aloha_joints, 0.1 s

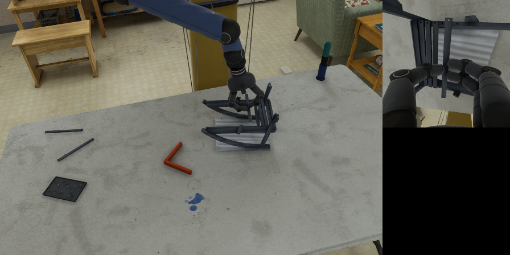R joints 84 33 -103 91 -61 -1 -109, 820 -102 154, 6 23 -97, -24 -94 -24, 5, tips 0 -16 159, 15 12 160, -15 12 160. Torso joints 839. Base. Camera 1864 -512 1038, -74 11 -66, 21 97 -7
[1.472, 0.581, -1.800, 1.596, -1.064, -0.015, -1.895, 0.03, 0.000, -0.016, 0.159, 0.015, 0.012, 0.160, -0.015, 0.012, 0.160, 0.839, 0.000, 0.000, 0.000]

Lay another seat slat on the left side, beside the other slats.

[1.451, 0.584, -1.790, 1.597, -1.026, -0.024, -1.899, 0.00, 0.000, -0.011, 0.156, 0.015, 0.008, 0.158, -0.015, 0.008, 0.159, 0.839, 0.000, 0.000, 0.000]
